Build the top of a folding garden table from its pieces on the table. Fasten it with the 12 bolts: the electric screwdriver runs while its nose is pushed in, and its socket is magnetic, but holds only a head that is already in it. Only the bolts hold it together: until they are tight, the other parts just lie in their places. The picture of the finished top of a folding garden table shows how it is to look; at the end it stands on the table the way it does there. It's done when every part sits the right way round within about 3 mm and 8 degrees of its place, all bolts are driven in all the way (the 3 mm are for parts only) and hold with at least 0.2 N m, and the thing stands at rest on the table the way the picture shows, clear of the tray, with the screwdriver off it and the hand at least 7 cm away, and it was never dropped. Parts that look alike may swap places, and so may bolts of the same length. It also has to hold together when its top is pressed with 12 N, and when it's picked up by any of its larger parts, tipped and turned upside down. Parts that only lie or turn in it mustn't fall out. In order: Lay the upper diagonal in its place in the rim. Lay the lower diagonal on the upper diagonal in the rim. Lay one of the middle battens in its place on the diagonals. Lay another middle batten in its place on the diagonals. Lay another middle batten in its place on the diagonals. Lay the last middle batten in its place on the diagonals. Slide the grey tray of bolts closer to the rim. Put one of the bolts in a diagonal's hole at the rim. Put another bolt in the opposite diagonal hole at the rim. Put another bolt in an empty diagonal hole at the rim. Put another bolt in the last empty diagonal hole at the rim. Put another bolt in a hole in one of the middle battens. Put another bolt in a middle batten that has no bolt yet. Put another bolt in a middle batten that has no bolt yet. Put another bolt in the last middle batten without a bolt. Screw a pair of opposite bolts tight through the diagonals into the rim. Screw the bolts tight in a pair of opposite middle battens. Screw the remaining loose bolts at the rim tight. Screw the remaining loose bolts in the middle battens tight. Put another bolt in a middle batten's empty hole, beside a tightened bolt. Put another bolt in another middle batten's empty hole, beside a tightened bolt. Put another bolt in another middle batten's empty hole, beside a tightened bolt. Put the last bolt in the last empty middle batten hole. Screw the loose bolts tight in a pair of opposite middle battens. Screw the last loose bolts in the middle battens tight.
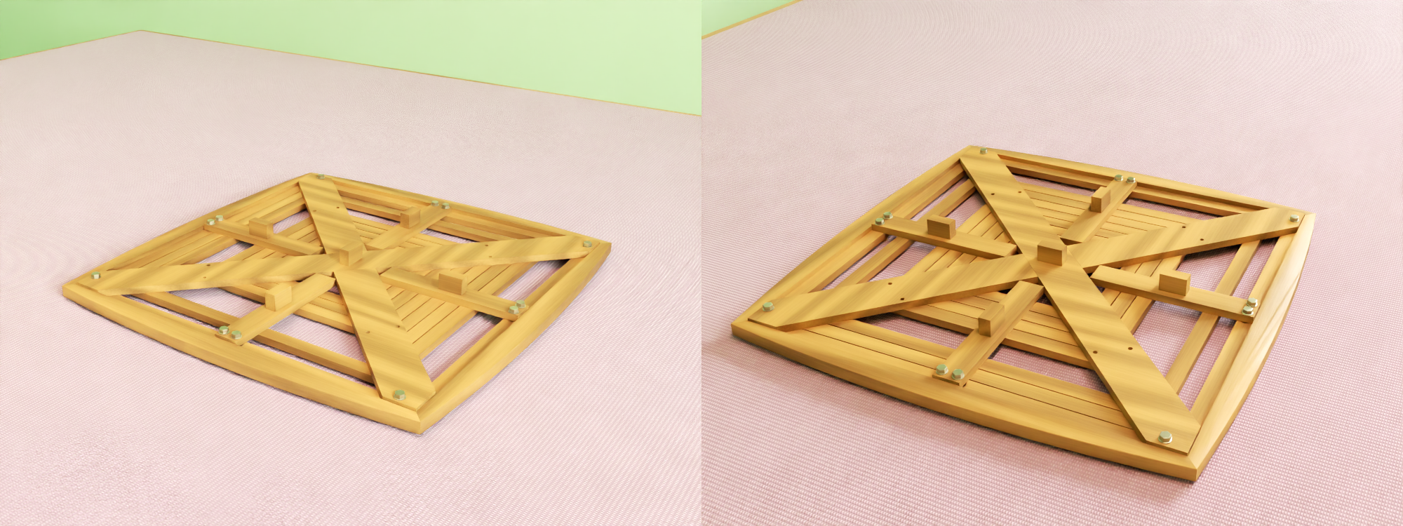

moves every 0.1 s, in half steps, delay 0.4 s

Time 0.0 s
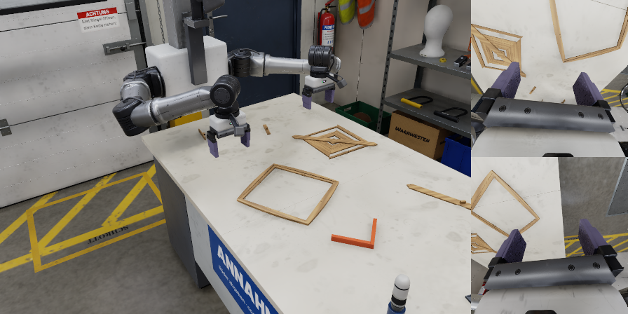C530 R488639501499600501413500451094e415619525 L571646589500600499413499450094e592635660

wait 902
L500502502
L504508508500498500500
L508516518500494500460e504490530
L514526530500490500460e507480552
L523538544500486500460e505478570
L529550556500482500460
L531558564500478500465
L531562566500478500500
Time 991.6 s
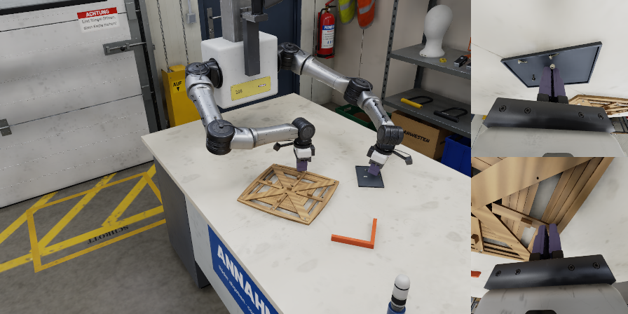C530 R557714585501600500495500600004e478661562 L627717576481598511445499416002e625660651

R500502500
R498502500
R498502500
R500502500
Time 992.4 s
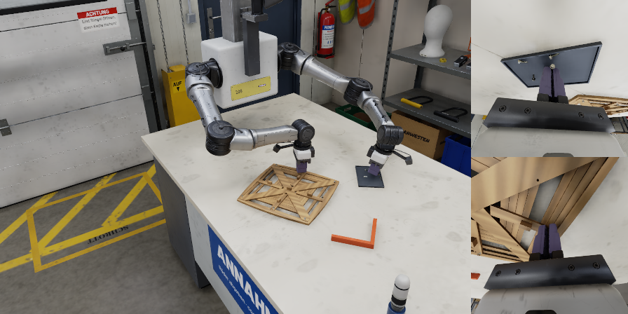C530 R556716585501600500495500600004e477661562 L627717576481598511445499416002e625660651

hold
hold
hold
hold
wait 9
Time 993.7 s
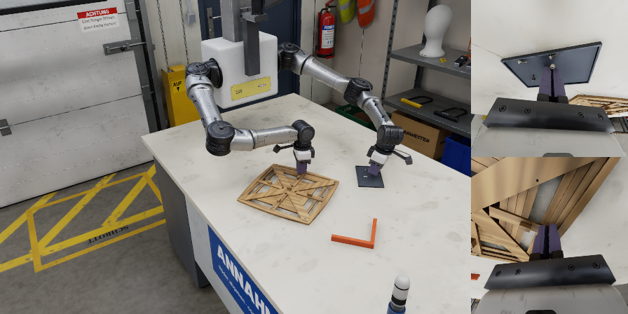C530 R557716585501600500495500600004e477662562 L627717576481598511445499416002e625660651

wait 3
R500502500 L500490500
R502504500 L500476500500502502500
R504506500 L498466500496512506500
R504508500 L492462502490524512500
L486470504484538520500
R500504498 L482482504478548526500
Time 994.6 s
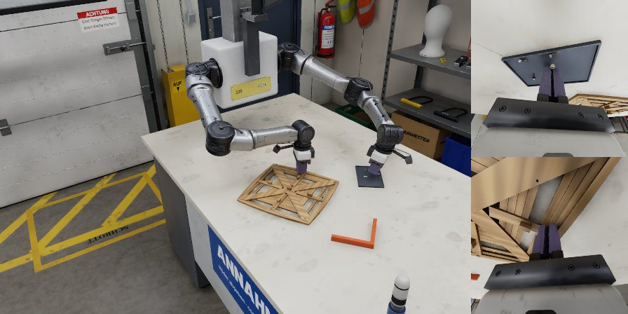C530 R557717585501600500495500600004e478662562 L627715576481598511445498417002e626659651

L480488504474552528500
R498504498 L480490506470552528500
R498504500 L478490504466552526500e510510522
L478490504464552527500
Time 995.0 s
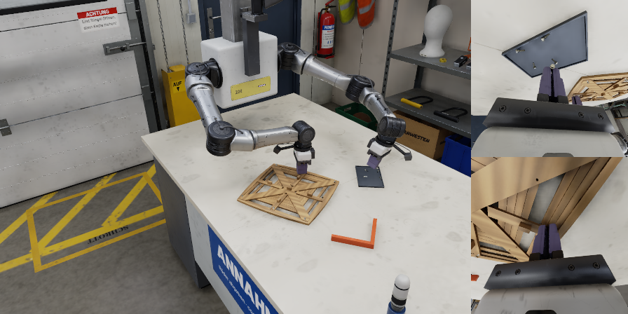C530 R557717585501600500495500600004e478662562 L624709576472596507429484432002e628658653

R500504502 L478490506462550525500
L478490506458548525500
R502504502 L480490506454548523500
R502504500 L480490504454546521500
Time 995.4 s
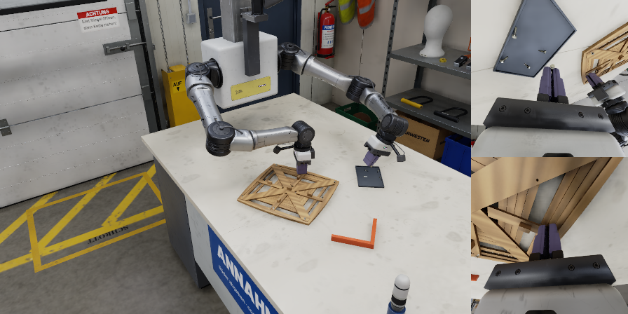C530 R557717585501600500495500600004e477662562 L619707577454589501415456471002e630661657

L480490504452544521500
R500504500500500500514 L480490506448542521500
R500504500500500500507 L480488506446540519500
L480488506444538517500
